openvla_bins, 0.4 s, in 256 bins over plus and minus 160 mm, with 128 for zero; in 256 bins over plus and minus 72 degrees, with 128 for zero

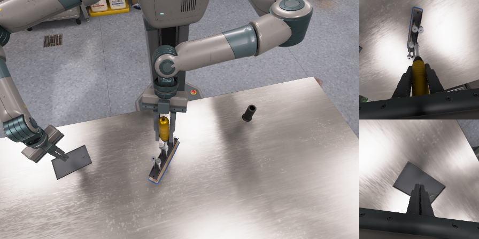R -477 156 899, 5 50 87, 56 -73 39, 2. L -50 58 720, -6 81 58, 100 9 -3, 33. Camera 922, 3 -50 -87

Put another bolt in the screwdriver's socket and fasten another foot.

169 104 104 117 117 65 0 117 116 112 128 128 128 1
